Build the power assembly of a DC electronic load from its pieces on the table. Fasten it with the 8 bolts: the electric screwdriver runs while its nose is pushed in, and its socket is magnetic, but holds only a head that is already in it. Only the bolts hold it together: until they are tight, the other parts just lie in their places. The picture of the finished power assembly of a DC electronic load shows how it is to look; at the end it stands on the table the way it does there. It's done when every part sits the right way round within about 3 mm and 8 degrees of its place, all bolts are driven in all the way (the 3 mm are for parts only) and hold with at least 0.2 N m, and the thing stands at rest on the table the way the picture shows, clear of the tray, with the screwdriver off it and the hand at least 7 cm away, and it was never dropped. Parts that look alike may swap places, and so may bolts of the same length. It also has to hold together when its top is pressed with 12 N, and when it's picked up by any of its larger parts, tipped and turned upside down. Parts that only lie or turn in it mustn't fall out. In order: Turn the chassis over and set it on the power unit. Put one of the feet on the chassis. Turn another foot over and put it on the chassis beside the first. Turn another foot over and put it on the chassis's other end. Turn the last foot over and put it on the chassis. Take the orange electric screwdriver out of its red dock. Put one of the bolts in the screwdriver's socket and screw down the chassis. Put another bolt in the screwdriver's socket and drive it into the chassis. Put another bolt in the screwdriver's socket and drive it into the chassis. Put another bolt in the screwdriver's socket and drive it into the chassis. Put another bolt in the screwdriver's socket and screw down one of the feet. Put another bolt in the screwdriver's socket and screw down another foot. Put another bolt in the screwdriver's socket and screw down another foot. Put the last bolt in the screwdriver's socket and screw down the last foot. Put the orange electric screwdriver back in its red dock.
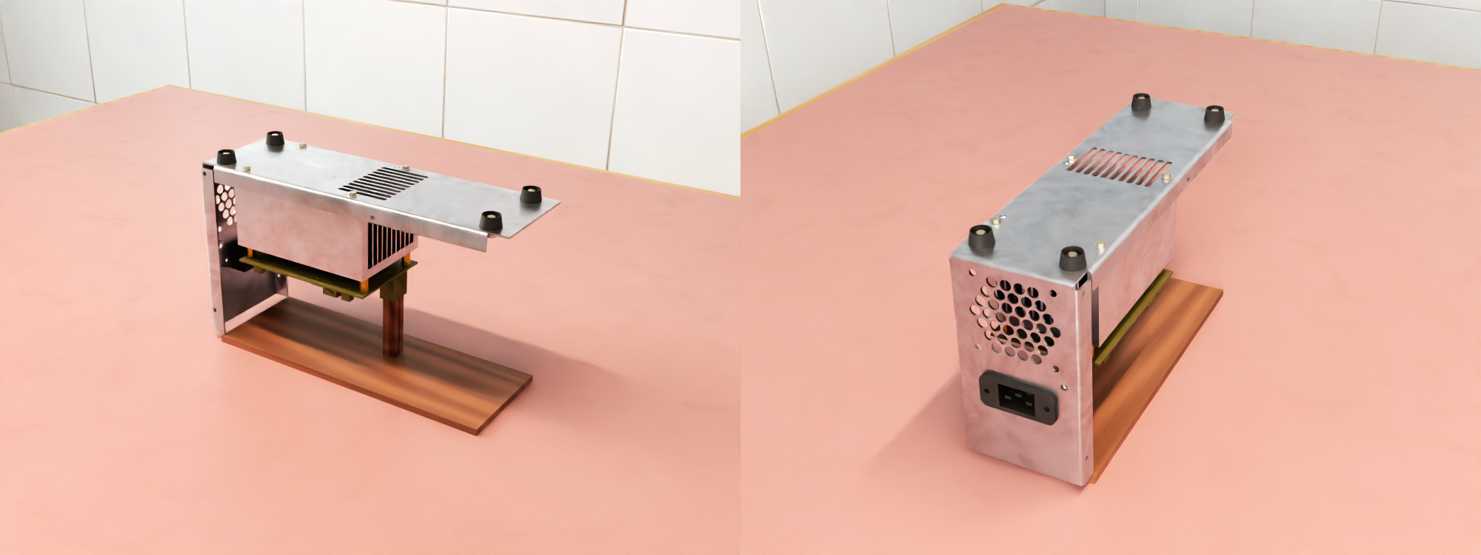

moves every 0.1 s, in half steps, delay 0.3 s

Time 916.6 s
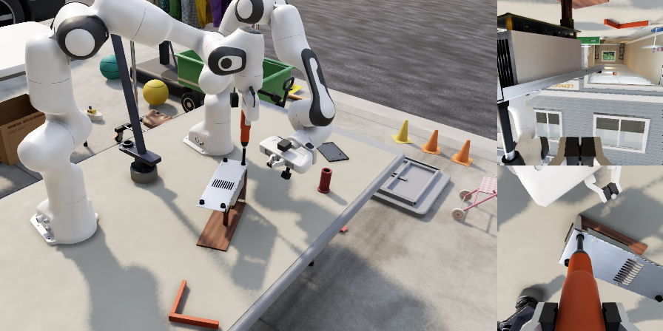C532 R506672586501600499520499402034e395594546 L528707577430519431570499428002e517602666

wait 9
R500494500
R498472501
R504456499500508500500
R514446495500518500500
R523456490500528500500
R527472489500534500500
R527486489500536500500
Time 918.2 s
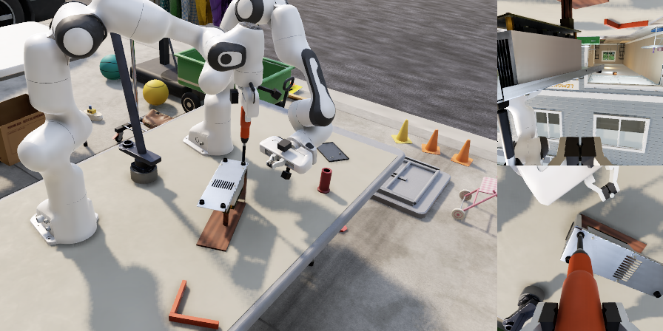C532 R507667586501600499518499402034e394594546 L528707577430519431570499428002e517602666

R527490489500536500500
R528490491500536500500
R530488490500536500500
R527488489500536500500
